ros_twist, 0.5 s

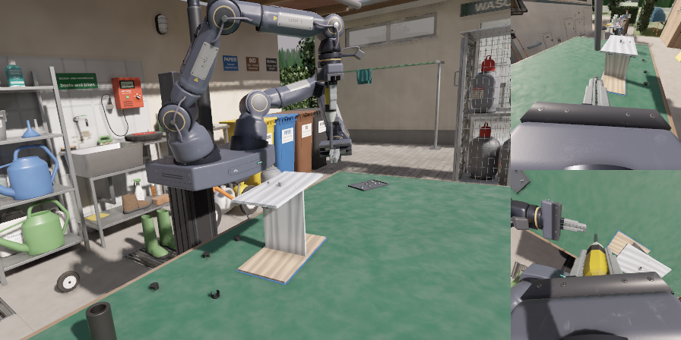R 473 60 382, 0 0 -100, 64 -77 0, 33. L 456 107 201, 34 -92 -22, -94 -33 -7, 2. Base. Camera 929 -908 436, -61 76 -23, 79 61 -7

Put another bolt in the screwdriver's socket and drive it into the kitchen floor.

right_twist: {linear: {x: 0.000, y: 0.000, z: 0.000}, angular: {x: 0.00, y: 0.00, z: 0.00}}
right_gripper: {position: 0.000}
left_twist: {linear: {x: 0.017, y: -0.048, z: 0.045}, angular: {x: -0.08, y: 0.09, z: 0.03}}
left_gripper: {position: 0.000}
cmd_vel: {linear: {x: 0.000, y: 0.000}, angular: {z: 0.000}}
